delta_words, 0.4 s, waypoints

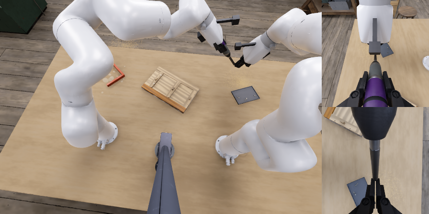R 420 593 524, -30 95 3, 12 0 99, 2. L 283 488 540, 70 71 -8, -12 1 -99, 29. Camera 785, 0 91 41, 100 0 0

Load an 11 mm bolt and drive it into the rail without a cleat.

R left 3 up 2 away 1 tipaway 0 close 2 L right 5 down 5 near 4 tipaway 0 close 29
